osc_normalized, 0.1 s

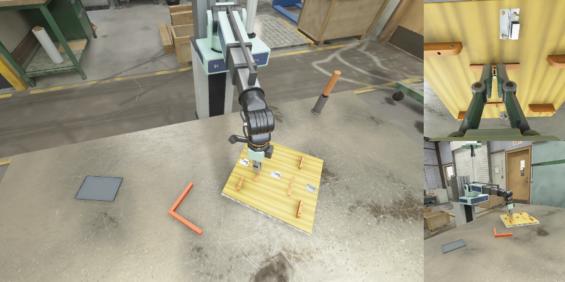R 707 -75 52, 10 12 -99, -74 67 1, 6. Base. Camera 1029 -334 670, -61 16 -77, 26 96 -1

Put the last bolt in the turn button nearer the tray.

[-0.002, -0.002, -0.007, 0.005, -0.005, 0.000, 0.87, 0.000, 0.000, 0.000]
